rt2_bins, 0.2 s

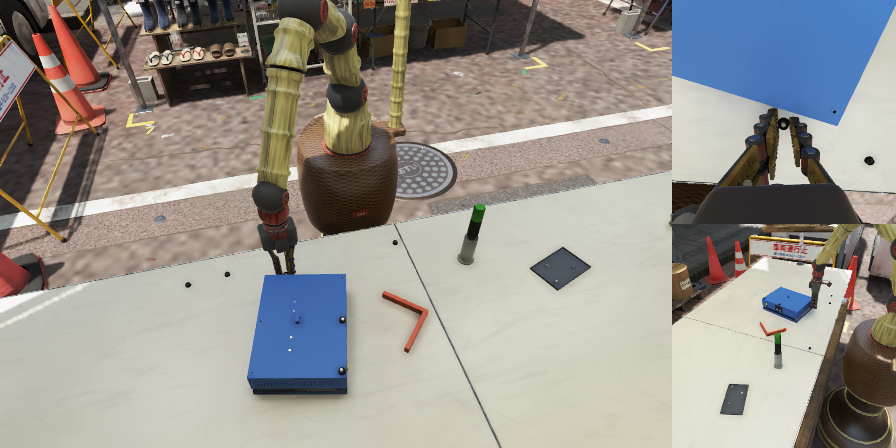R 472 -292 65, 0 0 -100, 12 -99 0, 14. Base. Camera 1221 -277 961, -70 13 -70, 22 98 -4

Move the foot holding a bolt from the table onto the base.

0 140 114 153 128 128 128 232 128 128 128
